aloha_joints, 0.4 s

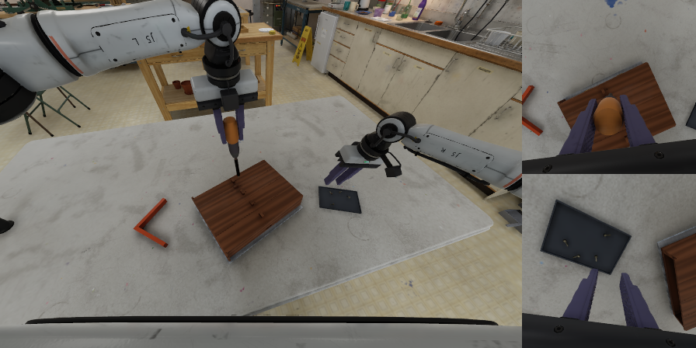R joints 70 53 -80 89 -96 70 -152, 530 -259 83, 13 22 -97, -14 97 20, 37. L joints 103 19 -92 81 -88 92 -99, 542 83 269, 16 5 -99, 34 -94 1, 37. Torso joints 370. Base. Head 0 50. Camera 148 0 575, 64 0 -77, 0 -100 0
[1.796, 0.332, -1.611, 1.412, -1.535, 1.610, -1.721, 0.29, 1.221, 0.917, -1.393, 1.559, -1.681, 1.226, -2.660, 0.29, 0.370, 0.000, 0.000, 0.000, 0.002, 0.872]

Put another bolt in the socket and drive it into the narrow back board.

[1.771, 0.357, -1.626, 1.387, -1.558, 1.586, -1.770, 0.21, 1.220, 0.847, -1.476, 1.540, -1.864, 1.228, -2.741, 0.29, 0.370, 0.000, 0.000, 0.000, 0.002, 0.872]
